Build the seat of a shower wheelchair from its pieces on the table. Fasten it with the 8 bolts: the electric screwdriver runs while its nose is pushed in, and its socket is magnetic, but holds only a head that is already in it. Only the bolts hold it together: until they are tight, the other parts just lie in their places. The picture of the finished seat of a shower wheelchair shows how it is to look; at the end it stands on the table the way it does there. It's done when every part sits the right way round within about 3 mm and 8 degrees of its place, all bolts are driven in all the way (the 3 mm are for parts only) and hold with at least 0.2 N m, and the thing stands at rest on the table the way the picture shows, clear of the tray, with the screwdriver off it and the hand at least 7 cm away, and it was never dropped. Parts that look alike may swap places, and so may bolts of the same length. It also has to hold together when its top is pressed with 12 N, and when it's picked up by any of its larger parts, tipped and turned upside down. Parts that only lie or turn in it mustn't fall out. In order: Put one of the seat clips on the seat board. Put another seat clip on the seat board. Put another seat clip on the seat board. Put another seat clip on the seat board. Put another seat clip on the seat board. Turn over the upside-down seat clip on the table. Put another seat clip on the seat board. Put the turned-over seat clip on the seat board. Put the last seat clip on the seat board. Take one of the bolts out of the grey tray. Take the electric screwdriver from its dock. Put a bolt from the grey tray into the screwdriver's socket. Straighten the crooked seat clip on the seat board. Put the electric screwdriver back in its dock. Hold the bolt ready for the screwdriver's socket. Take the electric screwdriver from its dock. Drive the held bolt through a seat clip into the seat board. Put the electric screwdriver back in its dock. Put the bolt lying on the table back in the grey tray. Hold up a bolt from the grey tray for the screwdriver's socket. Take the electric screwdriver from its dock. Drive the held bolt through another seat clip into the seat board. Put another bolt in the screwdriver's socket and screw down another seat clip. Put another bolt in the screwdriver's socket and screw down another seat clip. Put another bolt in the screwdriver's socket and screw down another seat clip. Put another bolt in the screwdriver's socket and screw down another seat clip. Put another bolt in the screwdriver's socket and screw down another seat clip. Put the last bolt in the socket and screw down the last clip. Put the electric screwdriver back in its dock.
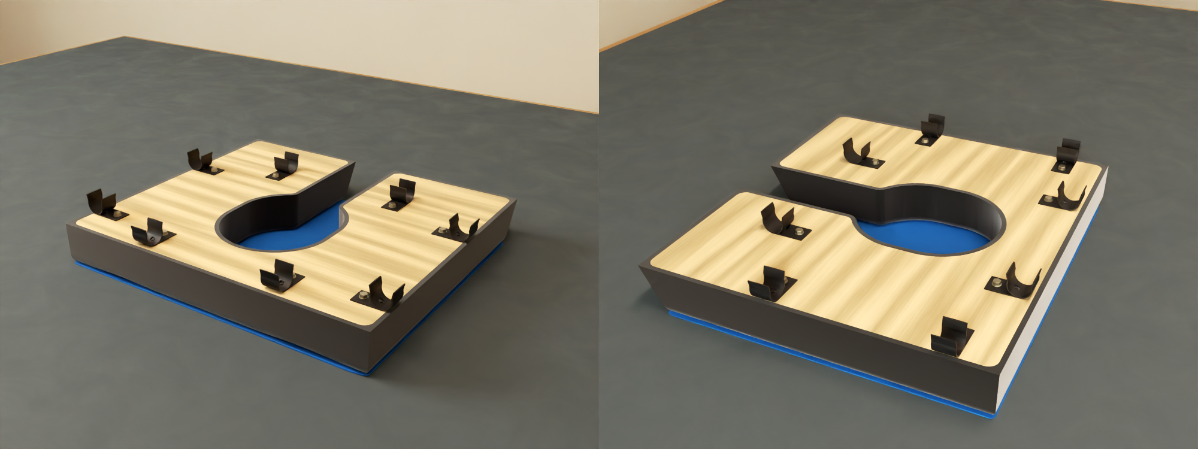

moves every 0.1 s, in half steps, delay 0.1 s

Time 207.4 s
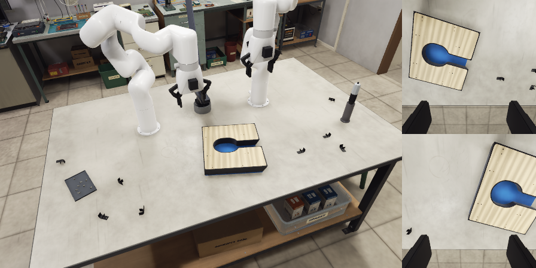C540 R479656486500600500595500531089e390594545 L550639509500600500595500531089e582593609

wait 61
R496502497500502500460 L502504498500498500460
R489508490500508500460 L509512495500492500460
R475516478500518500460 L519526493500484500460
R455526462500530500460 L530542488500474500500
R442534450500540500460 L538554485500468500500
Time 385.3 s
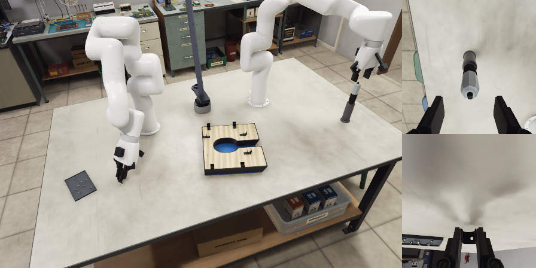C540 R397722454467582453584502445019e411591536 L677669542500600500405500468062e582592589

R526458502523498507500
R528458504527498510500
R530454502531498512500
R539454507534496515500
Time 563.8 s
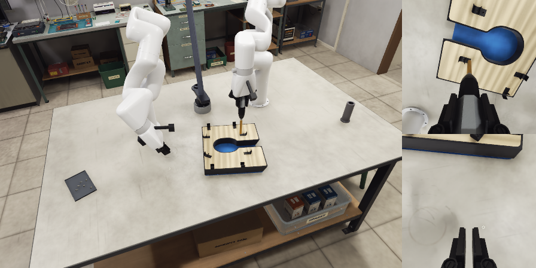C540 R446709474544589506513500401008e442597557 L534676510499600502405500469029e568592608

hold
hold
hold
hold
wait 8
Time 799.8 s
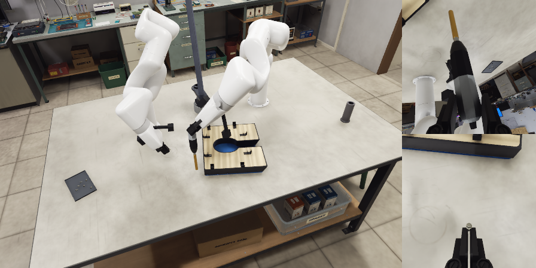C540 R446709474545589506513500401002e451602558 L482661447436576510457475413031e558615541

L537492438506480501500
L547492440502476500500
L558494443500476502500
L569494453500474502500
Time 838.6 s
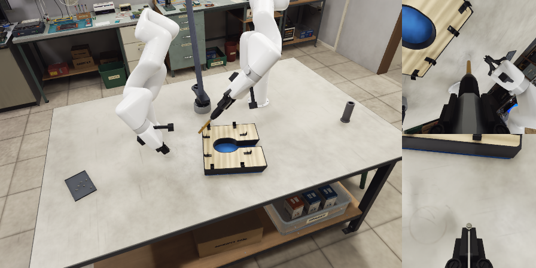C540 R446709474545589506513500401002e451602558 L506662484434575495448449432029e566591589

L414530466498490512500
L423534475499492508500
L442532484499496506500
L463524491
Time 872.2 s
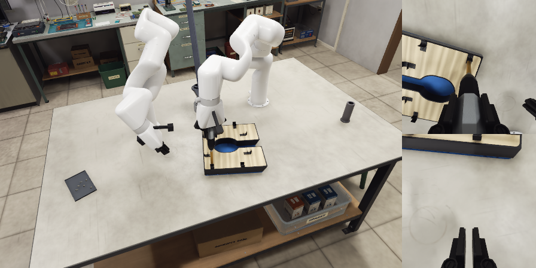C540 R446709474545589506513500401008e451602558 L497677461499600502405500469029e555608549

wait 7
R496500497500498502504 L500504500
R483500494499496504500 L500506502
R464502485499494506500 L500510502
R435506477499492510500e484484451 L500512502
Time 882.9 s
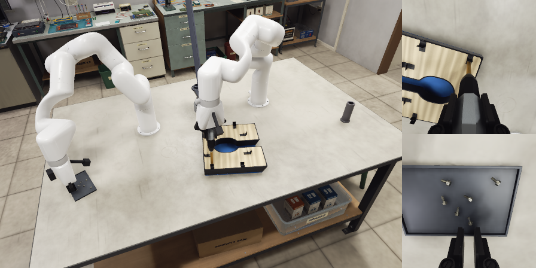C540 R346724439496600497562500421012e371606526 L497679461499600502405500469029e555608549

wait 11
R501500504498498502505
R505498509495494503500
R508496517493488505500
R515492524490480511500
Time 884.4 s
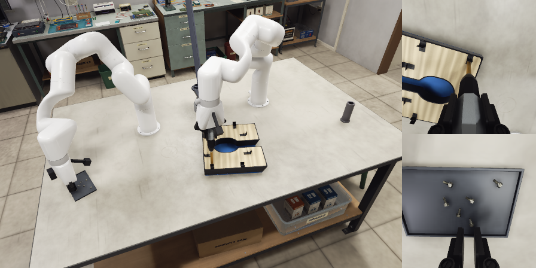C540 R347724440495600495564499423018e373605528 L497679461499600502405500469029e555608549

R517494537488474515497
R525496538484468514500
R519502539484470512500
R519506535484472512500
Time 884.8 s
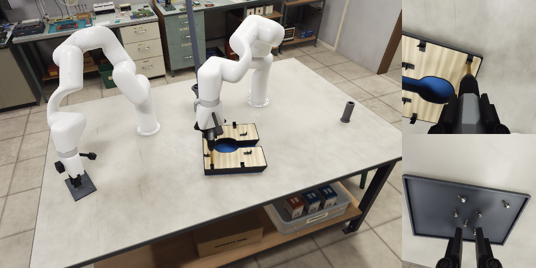C540 R350723448487598484577500436014e382598533 L497679461499600502405500469029e555608549

R519506527486478510500
R513506522491484505500
R509502509494490501500
R503502505
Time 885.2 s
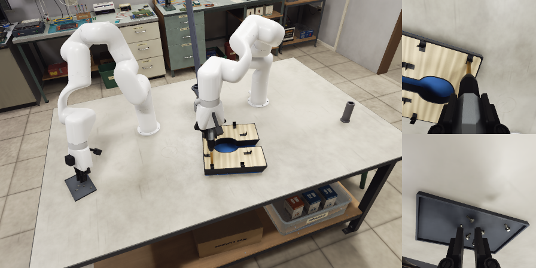C540 R354724453485595474586500449014e386596535 L497679461499600502405500469029e555608549

hold
R498500500500500500500
hold
hold
hold
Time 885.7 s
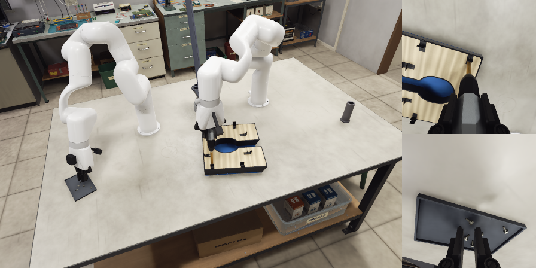C540 R354724453485595473586499449014e386597535 L497679461499600502405500469029e555608549

R500500500
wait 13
R500504500
R502510500
R504512503
R502508500
R500506500
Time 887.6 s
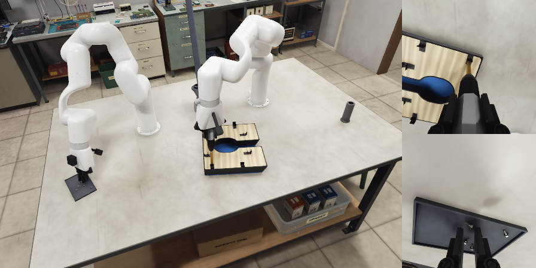C540 R354726453485595473586499449014e385597534 L497679461499600502405500469029e555608549

R498506500
R500506500
R498506502
hold
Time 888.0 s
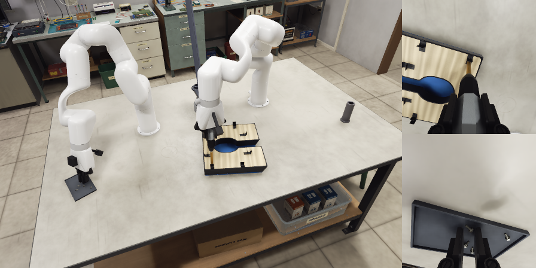C540 R354727453485595473586499449014e383598533 L497679461499600502405500469029e555608549

hold
hold
R502502500500500502486
hold
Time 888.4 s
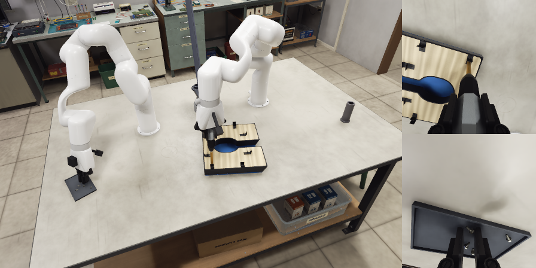C540 R354727453485595473586499449014e384598532 L497679461499600502405500469029e555608549

R500502500500500500500
hold
R500496502
R500502500
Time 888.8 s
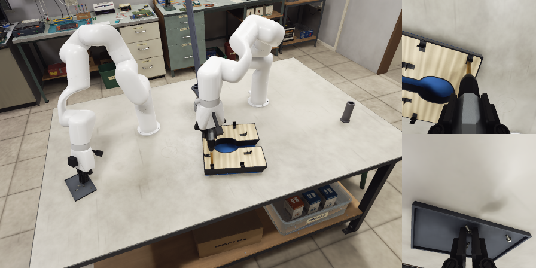C540 R354727453484595473586500449007e384598533 L497679461499600502405500469029e555608549

R500502500
hold
R500502498 L500498500500500500500
hold
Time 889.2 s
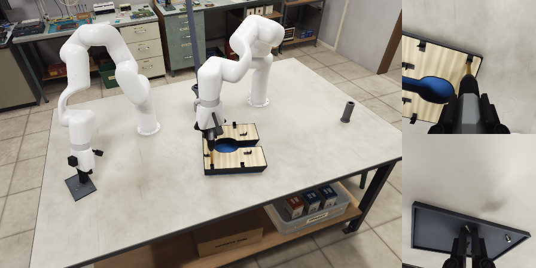C540 R354727453485595473586500449006e384598532 L497679461499600502405500469029e555608549

hold
hold
hold
hold
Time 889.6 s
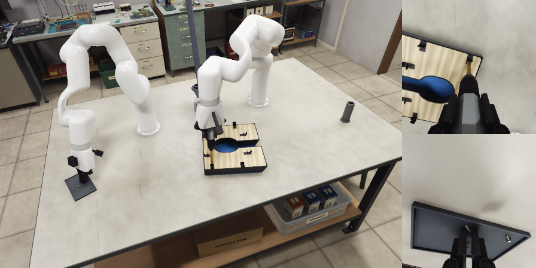C540 R354727453485595473586500449006e384598532 L497678461499600502405500469029e555608550

hold
hold
hold
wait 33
R496490497
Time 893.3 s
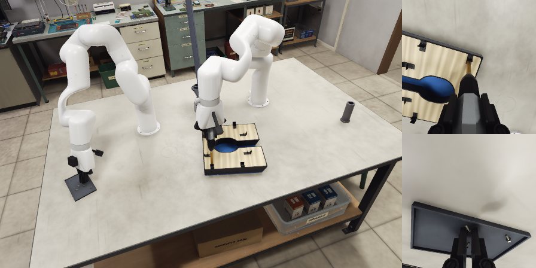C540 R354727453485595473586500449006e384598532 L497678461499600502405500469029e555608550

R490478497500502500500
R469474494500510500500
R445482492500520500500
R437494491500522500500
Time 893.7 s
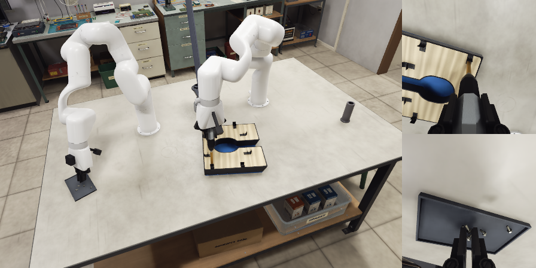C540 R350723452483595474584500445006e385597534 L497678461499600502405500469029e555608550

R450508493500518500500
R475512495500512500500
R488508496
R502508500
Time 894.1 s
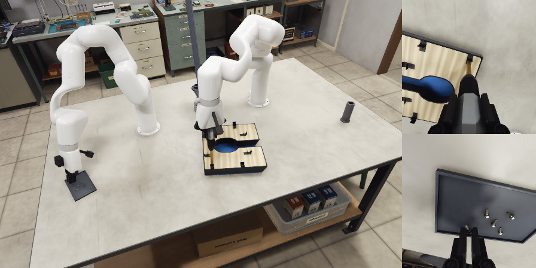C540 R341724451481595476577499436006e380599533 L497678461499600502405500469029e555608550

R500506498
hold
R500506500
R500504500
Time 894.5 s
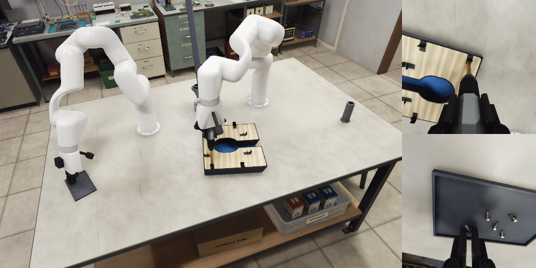C540 R341726451481595476577500436006e380600532 L497678461499600502405500469029e555608550

R502506500500500500514
R500502500500500500506
R500502500
hold
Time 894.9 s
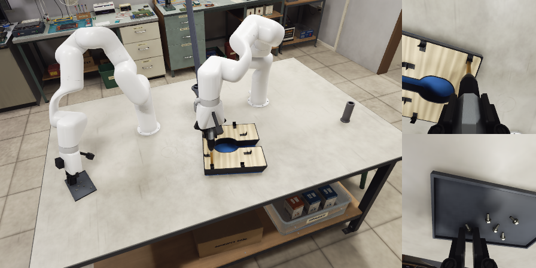C540 R341726451481595476577500436018e379600532 L497678461499600502405500469029e555608550

hold
hold
hold
hold
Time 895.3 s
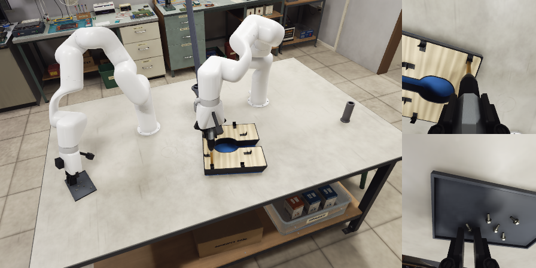C540 R341726451481595476577500436012e379600532 L497678461499600502405500469029e555608550

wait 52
R500492500500502500500
R502480500500506500497
R500474500500524500500
R499480504503546496500
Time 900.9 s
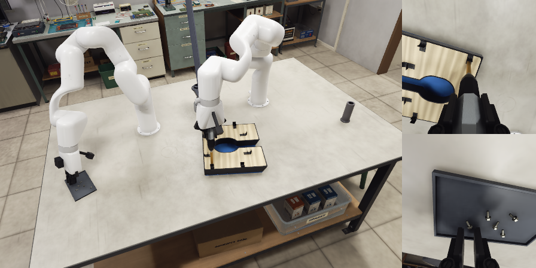C540 R342724451480595477575499434012e382598532 L497678461499600502405500469029e555608550

R499484506505566495500
R499484506505576495500
R501482504505578495500
R499484506503578492500
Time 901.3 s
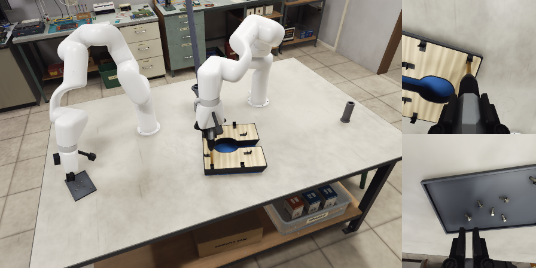C540 R341721452476596490536499407008e388596530 L497678461499600502405500469029e555608550

R501484504501578492500
R503486506501578492500
R505486505499578492500e497502495
R505486505499580494500
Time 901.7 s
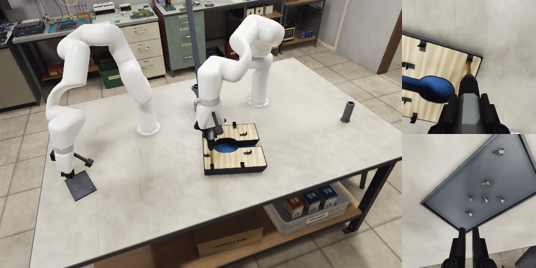C540 R342718453480598503482500402008e389596528 L497678461499600502405500469029e555608550

R503490506499580494500
R504490503497578494500
R499496506495578493500
R503500505495578493500
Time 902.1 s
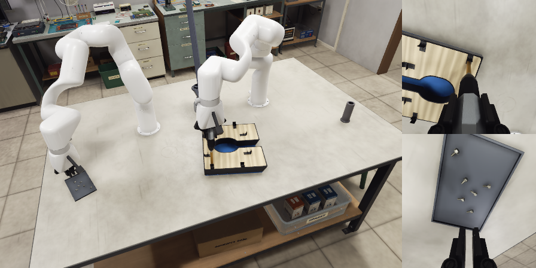C540 R343715455489599511427500432008e389597527 L497678461499600502405500469029e555608550

R505504505495578495500
R503508506492578497500
R503510505492578499500
R503512505492576499500
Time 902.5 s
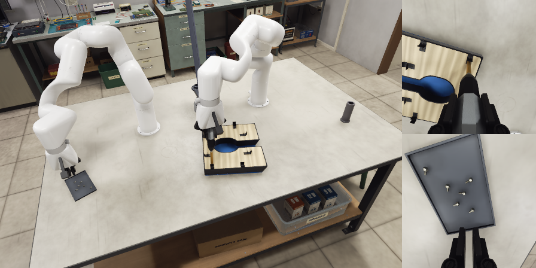C540 R344716455497599510403500475008e389597526 L497678461499600502405500469029e555608550

R503518505492570499500e492502501
R499528508494558499500
R499534504496538499500
R500534500
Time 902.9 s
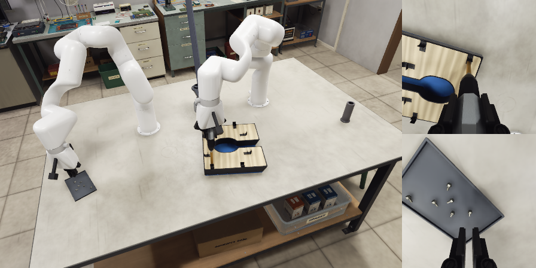C540 R344721456501600506402500520008e386598526 L497678461499600502405500469029e555608550

R502524498
hold
R500500498
hold
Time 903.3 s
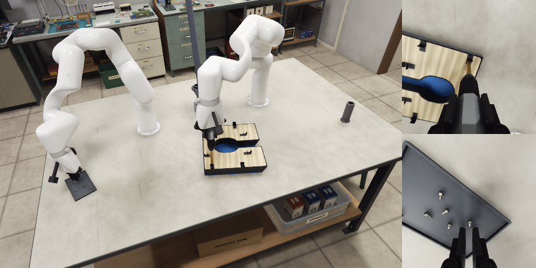C540 R344725456501600506403500524008e385599525 L497678461499600502405500469029e555608550

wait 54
R500504502500502500500
R499510504
R499512504500502500500
R500510502
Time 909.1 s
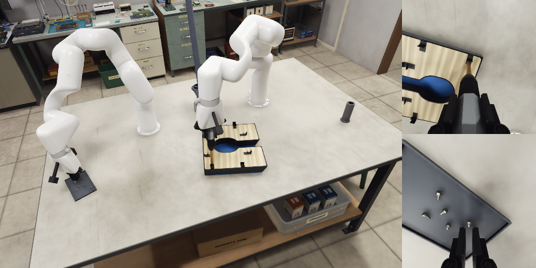C540 R344726457502600506403500525008e384600524 L497678461499600502405500469029e555608550

R498506498
R500508500
R500508498
R500506500
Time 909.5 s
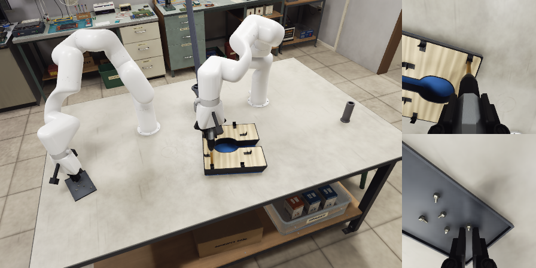C540 R344728457501600505403500525008e383600524 L497678461499600502405500469029e555608550

hold
hold
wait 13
R502502500500500500497
hold
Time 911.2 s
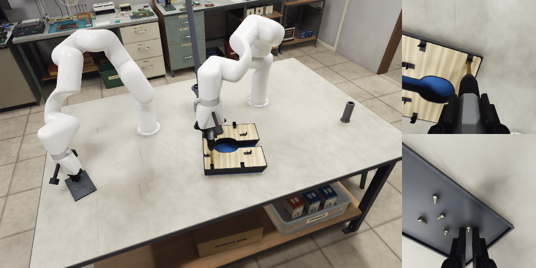C540 R344728457501600505403500525008e383600524 L497678461499600502405500469029e555608550

hold
hold
hold
hold
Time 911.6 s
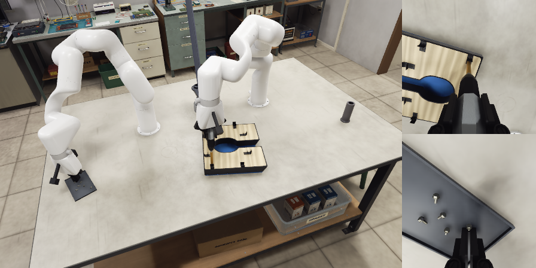C540 R344728457501600505403500525002e383600524 L497678461499600502405500469029e555608550

hold
hold
hold
hold
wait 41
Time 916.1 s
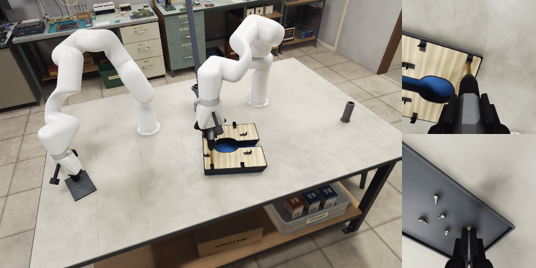C540 R344728457501600505403500525002e383600524 L497678461499600502405500469029e555608550

hold
hold
hold
hold
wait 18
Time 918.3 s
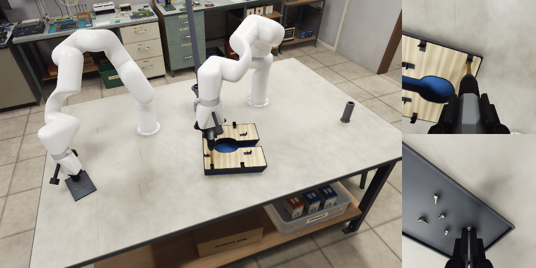C540 R344728457501600505403500525002e383600524 L497678461499600502405500469029e555608550

hold
hold
hold
hold
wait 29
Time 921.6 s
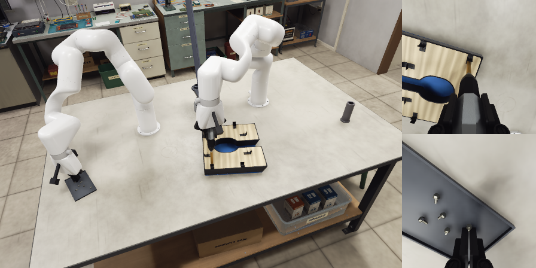C540 R344728457501600505403500525002e383600524 L497678461499600502405500469029e555608550

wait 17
R500500500 L500502500
R500488502 L502492500
R506472503500496500500 L502480500
R526458502496482501500 L502462500
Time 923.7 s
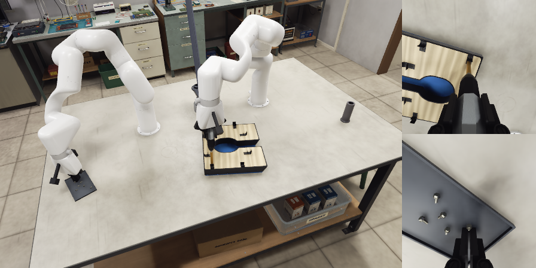C540 R344727457501600505403500525002e385599525 L497678461499600501405499469029e555608550

R550458505492468501500 L500446502502500500500
R567458509490460501500 L496446514503494510500
R571460512488456500500 L493456525507488523500
R575468510488454500500 L492464529508482533500
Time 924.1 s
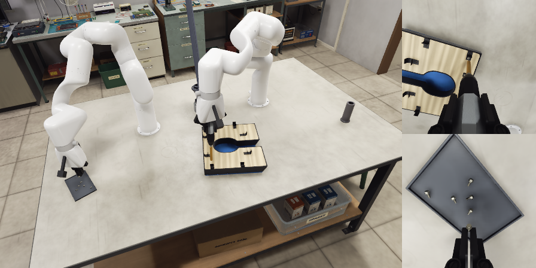C540 R355718458500600500400500502002e400593531 L497669463494600503406496466029e557606553

R577478512488454498500 L489476535508478542500
R579484511488456496500 L491488537508476544500
R583484513488454496500 L493490537506474543500
R583488513489454494500 L491496535505474541500
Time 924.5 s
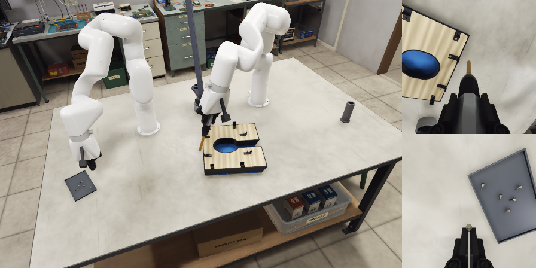C540 R371713460503600491404500470002e418591537 L495665470467594506416473452029e564598563

R583492513489454494500 L491502535505472541500
R581496515491454493500e549506537 L491508533503472541500
R581496515491454493500 L492512529503470539500
R583494515491454491500 L485518524501472534500
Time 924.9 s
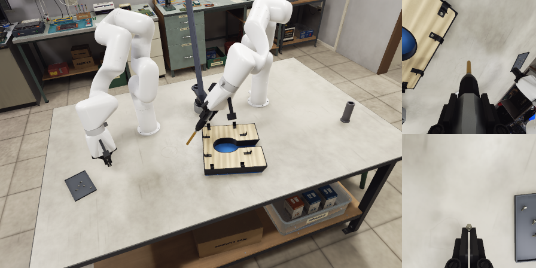C540 R387711463510598486419500441002e428592545 L493666477441581499438454437029e566593575

R588496518491454491500 L479524517500476526500
R589496514491454489500 L479526509500486514500
R591498512493454489500 L480520501
R587496510493454489500e502504527 L486510498
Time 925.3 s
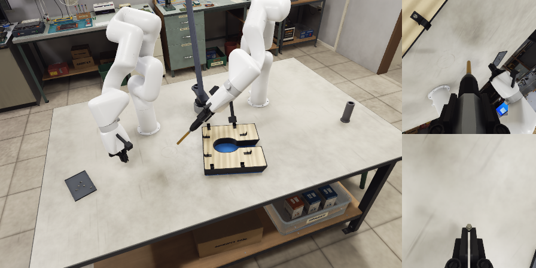C540 R408711467523596485446500416002e432593554 L488671480430571491455446429029e565593578

R589496512496454487500
R585498514496456487500
R587496514496454487500 L500498500500500502500
R586496518498454486500
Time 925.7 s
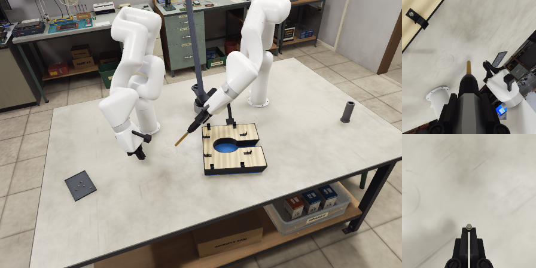C540 R423710469533594490472499404002e431594558 L487672480430571491455446429029e565593577

R584496519500454486500e490498497
R574496520500458488500
R564494519501464490500
R546494514501474492500
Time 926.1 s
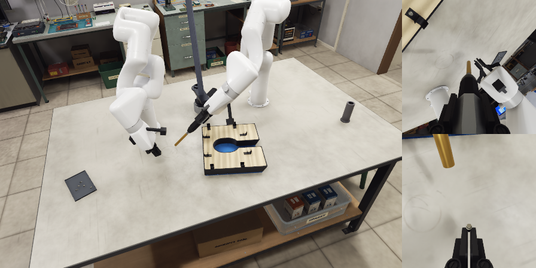C540 R441709473543590502505500400002e429593558 L487672480430570491455446429029e565593577

R533496509501482494500
R518498502
hold
R500500500
